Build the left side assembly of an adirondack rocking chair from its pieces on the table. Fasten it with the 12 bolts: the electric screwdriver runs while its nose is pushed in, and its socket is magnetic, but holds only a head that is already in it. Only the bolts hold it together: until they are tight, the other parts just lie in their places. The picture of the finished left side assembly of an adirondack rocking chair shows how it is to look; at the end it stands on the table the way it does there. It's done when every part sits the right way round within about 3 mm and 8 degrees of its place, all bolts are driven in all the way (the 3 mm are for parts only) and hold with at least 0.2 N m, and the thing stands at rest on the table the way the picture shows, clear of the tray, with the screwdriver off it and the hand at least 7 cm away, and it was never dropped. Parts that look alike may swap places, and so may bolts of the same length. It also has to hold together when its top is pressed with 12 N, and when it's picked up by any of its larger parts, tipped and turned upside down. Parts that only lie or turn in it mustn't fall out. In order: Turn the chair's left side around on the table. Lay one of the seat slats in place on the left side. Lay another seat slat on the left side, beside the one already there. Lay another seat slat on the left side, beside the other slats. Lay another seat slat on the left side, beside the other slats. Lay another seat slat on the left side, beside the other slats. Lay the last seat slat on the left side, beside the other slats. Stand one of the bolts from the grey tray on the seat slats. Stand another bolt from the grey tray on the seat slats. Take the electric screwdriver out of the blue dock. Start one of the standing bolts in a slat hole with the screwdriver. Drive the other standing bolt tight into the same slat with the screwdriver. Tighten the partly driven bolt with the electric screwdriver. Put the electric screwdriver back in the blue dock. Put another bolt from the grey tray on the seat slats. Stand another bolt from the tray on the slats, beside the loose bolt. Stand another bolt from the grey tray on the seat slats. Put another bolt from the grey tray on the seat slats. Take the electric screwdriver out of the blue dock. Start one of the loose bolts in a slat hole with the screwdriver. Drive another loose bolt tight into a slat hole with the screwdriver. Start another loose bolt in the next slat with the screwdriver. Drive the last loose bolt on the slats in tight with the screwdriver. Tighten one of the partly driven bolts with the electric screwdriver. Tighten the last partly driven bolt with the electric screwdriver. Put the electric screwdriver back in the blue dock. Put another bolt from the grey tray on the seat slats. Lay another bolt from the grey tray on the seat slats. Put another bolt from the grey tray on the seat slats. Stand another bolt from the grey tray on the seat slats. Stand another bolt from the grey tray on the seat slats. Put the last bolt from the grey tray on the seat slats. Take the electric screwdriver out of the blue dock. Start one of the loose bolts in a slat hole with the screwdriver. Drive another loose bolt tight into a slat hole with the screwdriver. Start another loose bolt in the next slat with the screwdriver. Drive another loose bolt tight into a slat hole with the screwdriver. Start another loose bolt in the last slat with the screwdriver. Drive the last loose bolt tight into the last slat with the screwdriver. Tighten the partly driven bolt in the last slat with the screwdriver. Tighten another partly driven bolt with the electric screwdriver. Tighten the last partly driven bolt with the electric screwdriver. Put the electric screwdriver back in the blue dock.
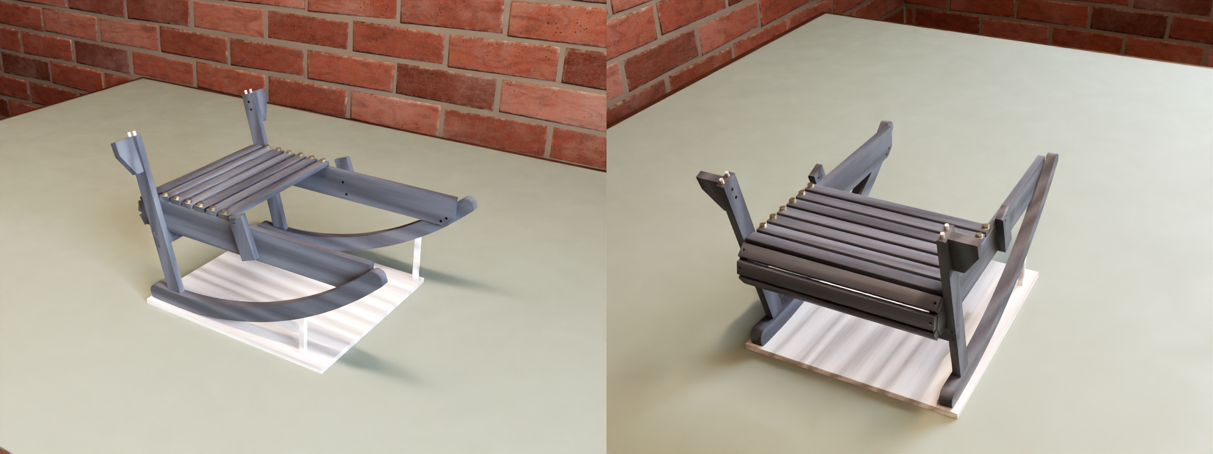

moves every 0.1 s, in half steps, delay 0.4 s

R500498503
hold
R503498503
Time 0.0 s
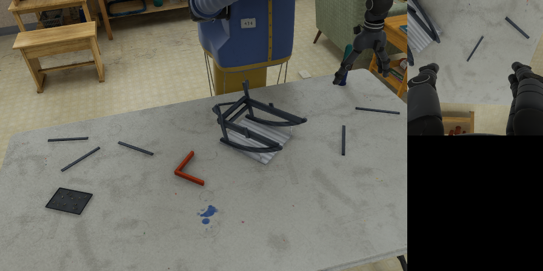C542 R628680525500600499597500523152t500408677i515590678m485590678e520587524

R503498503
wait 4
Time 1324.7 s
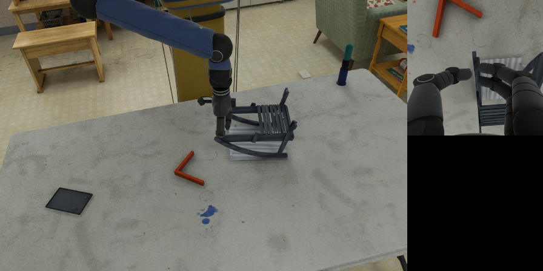C542 R500721502501600502519498598017t500479659i515518660m485518660e405595524

R407496462500534500500
R403498460500534500500
R403498463501534499500e431500526
R404498467501536499500
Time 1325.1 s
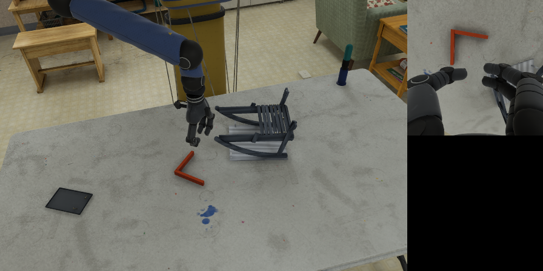C542 R479720493502600503544496590030t500473659i515526660m485525660e386594528

R404500464500536500500
R404504464500534500500
R407508462500534500500e453504524
R408510457500536500500
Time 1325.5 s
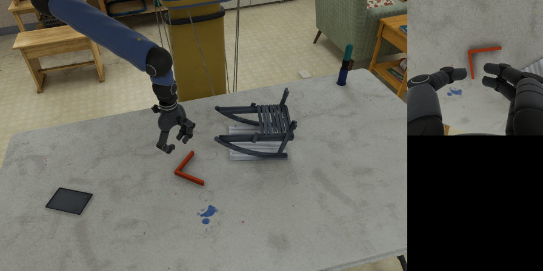C542 R457720485504600503566495575030t500473659i515526660m485525660e370594533

R413516461500536500500
R414526466499534499500
R416532467499534499500
R413534467499534499500e478518518
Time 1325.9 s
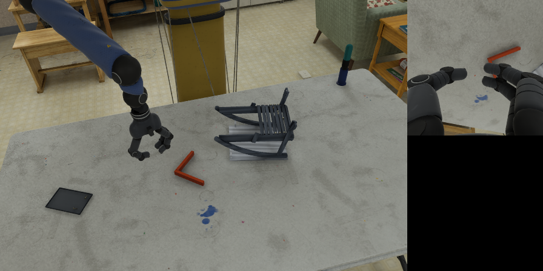C542 R436722477505600503583494555030t500473659i515526660m485525660e357595540

R414534466499536499500
R414534466497536500500
R411536466497534500500
R411536466499534499500
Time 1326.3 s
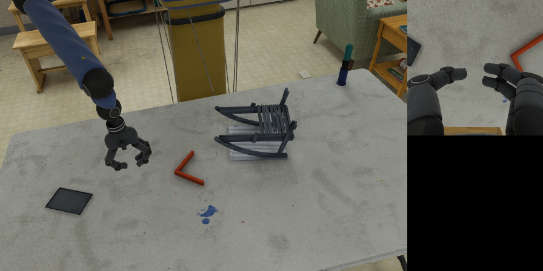C542 R416729469507600502595493531030t500473659i515526660m485525660e350598545

R413536467499536499500
R413538467497536500500e509528503
R416536467497534500500
R420534468497532500500
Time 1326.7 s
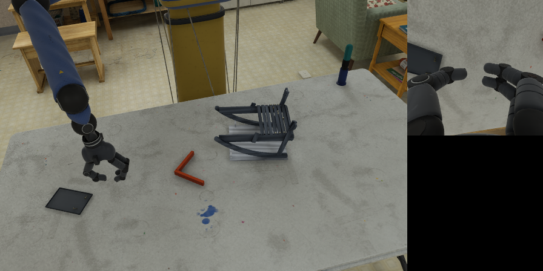C542 R396737461508600500600492505030t500473659i515526660m485525660e346603548

R431530474500528500500
R441522478499524501500
R461512483497518500500
R477506489497510500500
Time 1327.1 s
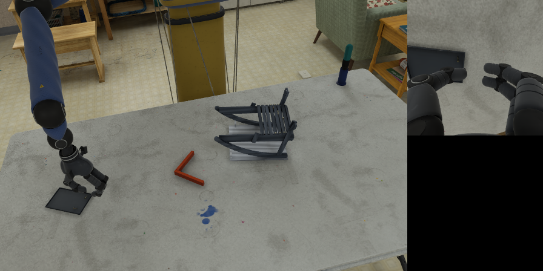C542 R377746453509600497597491478030t500473659i515526660m485525660e346608550

R490502496499506501500
R497498500
hold
hold
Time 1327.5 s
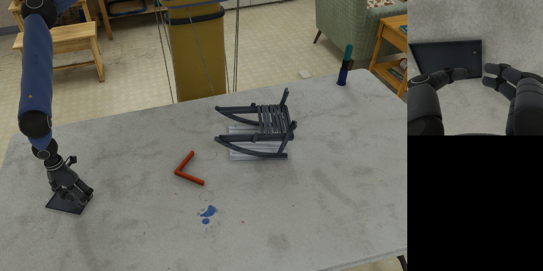C542 R365751449509599496592490463030t500473659i515526660m485525660e349613549

hold
R502496504
hold
hold
hold
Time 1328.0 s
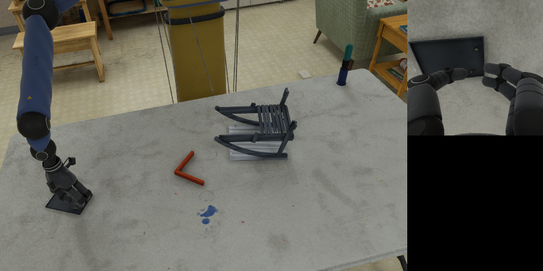C542 R364752448509600495592490461030t500473659i515526660m485525660e350614549

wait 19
R503498503500502500500t500510500i500491500m500491500
R503502503501506499500t500513500i500488500m500488500
R501510501504512498500t500501500i500499500m500499500
R501518501507518498500t500500499i500499499m500499499
R504518501506518497500t500502498i500498498m500498498
R501514501503512500500t500507497i500494498m500494498
R501508501
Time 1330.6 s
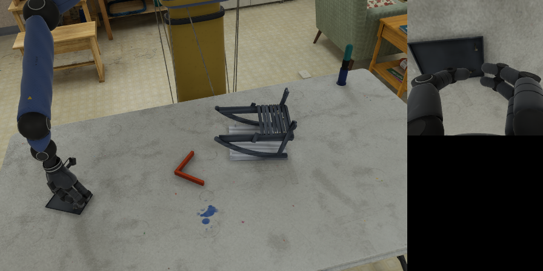C542 R364752448509600496591490460016t500481659i515519660m485519660e351614549

R502504504500502500500t500504499i500497499m500497499
R500502506i500498499m500498499
R502502504t500502500i500498500m500498500
Rt500502500i500498500m500498500
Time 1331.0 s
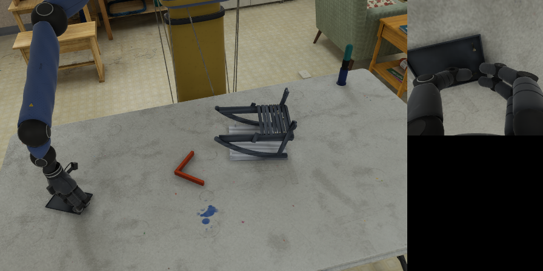C542 R364757447510599499585491449011t500483657i515516659m485516659e358619546

R502500504t500502500i500498500m500498501
Rt500503500i500497500m500498501
Rm500498501
Rt500496502i500502502m500503503
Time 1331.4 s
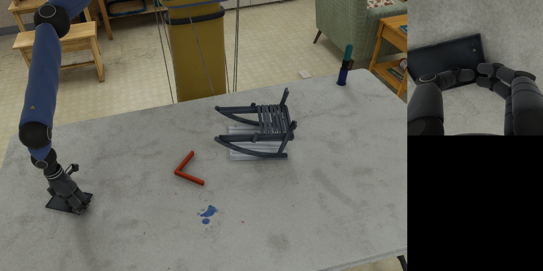C542 R364758447510599499585490448003t500487656i515513658m485513657e359620546

R502500507m500504504
Rt500496502m500505505
Rm500505505
Rt500505501i500496501m500499504
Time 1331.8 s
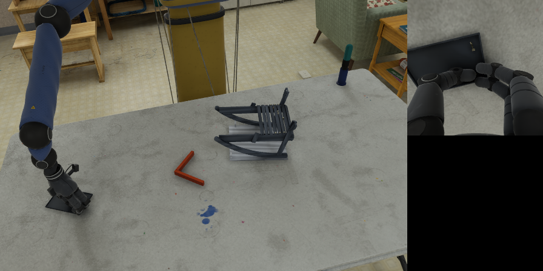C542 R364759447510599498585490448000t500490656i515510658m485510657e360620546

R503504506m500498503
Rt500505500i500495500m500497502
Rt500500499i500499499m500502502
R499500507t500502498i500498498m500500501
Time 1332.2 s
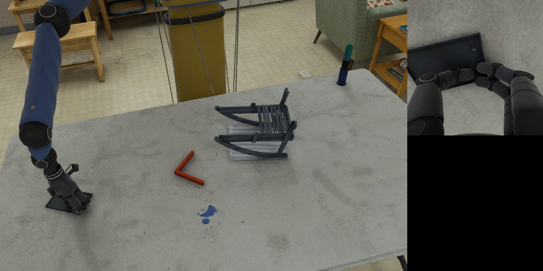C542 R364758447510599498585490448004t500486658i515513660m485511658e359620546

Rt500504498i500496498m500499501
R500504508t500505497i500495498m500497500
hold
Rt500502499i500498499m500499501
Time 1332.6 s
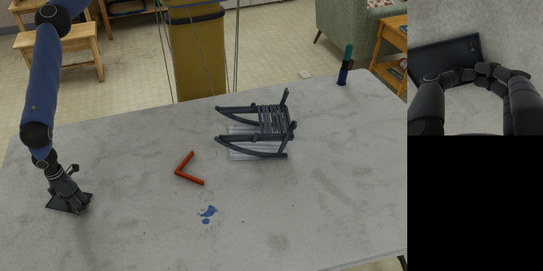C542 R364758447510599498585490448000t500491658i515508660m485508657e360620546

hold
Rt500503499i500498499m500499501
hold
hold
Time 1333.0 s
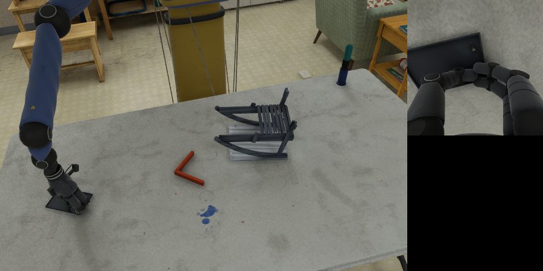C542 R364759447510599498585490448000t500493656i515506659m485507657e359620546

hold
hold
hold
hold
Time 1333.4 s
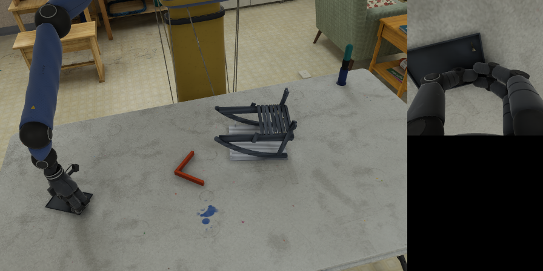C542 R364759447510599498585490448000t500494656i515506659m485506656e360620546

R502498507
R500494506
R500490506
R502486507i500497499m500498501
R503484506m500498500
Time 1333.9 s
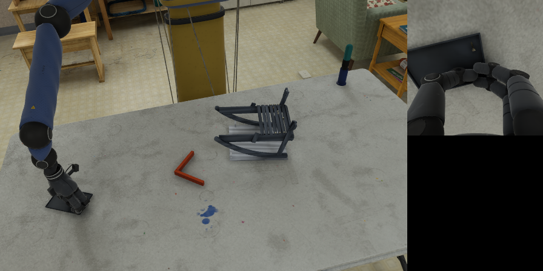C542 R364759447510599498585490448000t500494657i515506659m485506656e360620546

R502484504
Rt500504498m500498499
hold
R503496506
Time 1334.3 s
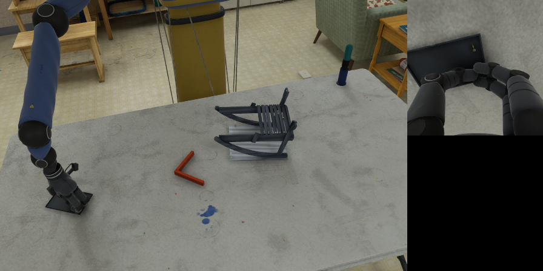C542 R364757448510599498585491448000t500494657i515506659m485506658e358619546

Rt500503498
Rm500498500
R502496504
hold
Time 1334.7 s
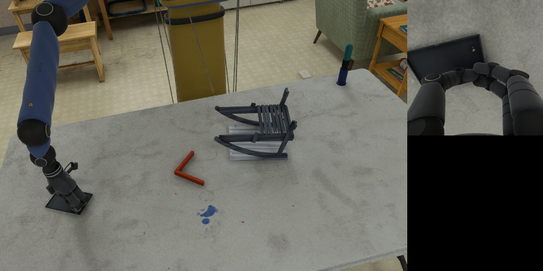C542 R364756448510599499585490448000t500494657i515506659m485506658e357618546

R502494504
R502492504
R500488500
R497484494
R493484490
R491486486
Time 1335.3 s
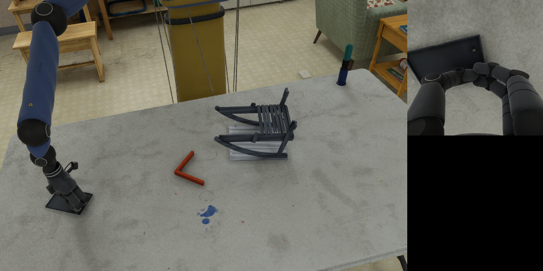C542 R364756448510599499585490448000t500494657i515506659m485506659e357618547

R491488486
R494490489e550508476
R496492496
hold
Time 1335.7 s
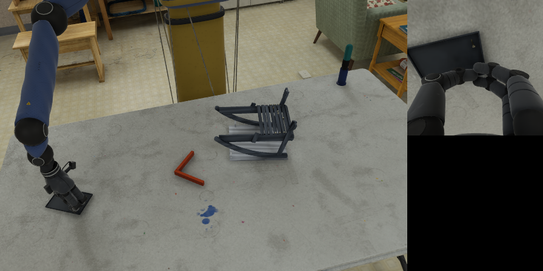C542 R363754446510599498585490448000t500494657i515506659m485506659e358618545

hold
hold
hold
hold
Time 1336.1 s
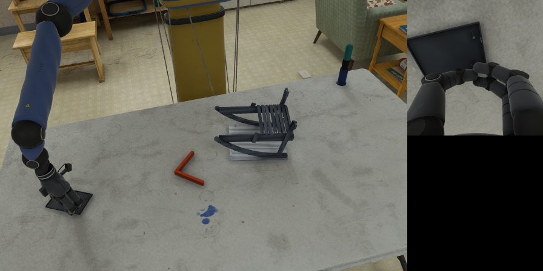C542 R361753443510599499585490448000t500494657i515506659m485506659e363617542

hold
hold
hold
hold
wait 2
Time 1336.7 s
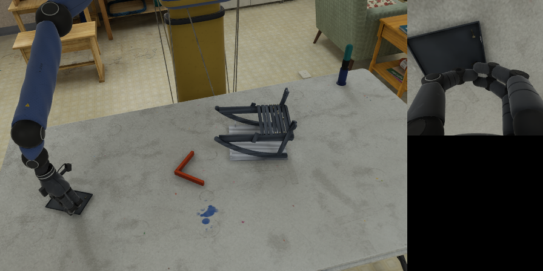C542 R361753442510599499585490448000t500494657i515506659m485506659e363617542

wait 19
Rt500500499i500500499m500501500
R503494508t500490502i500510501m500510501
R505492513t500483502i500518501m500515501
R508492518t500481503i500517501m500517501
R510494521i500512500
R512496522t500494500
R512494519i500502500
R509494517t500500498
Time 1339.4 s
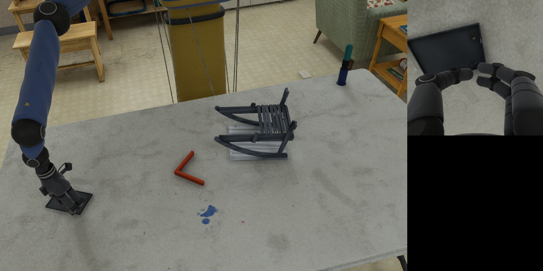C542 R361752443510599499585491448007t500485659i515514660m485514659e361616543

R507496513t500500499
hold
hold
hold
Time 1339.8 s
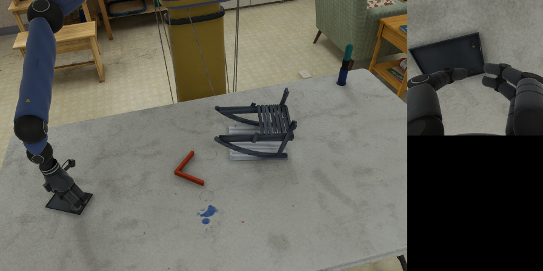C542 R363752447510599498585491448030t500473659i515525660m485525660e355615546

hold
hold
hold
hold
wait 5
